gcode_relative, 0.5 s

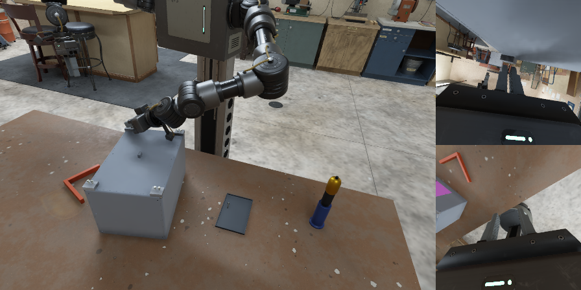R 469 -332 284, 11 21 -97, -19 -96 -23, 39. L 550 47 217, 0 -88 -47, 100 3 -4, 6. Base. Camera 1058 660 678, -72 -38 -58, -50 87 5

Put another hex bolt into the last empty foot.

T2 G91 G1 X0.5 Y0.0 Z-4.4 A0.0 B0.0 C0.0 S0.1
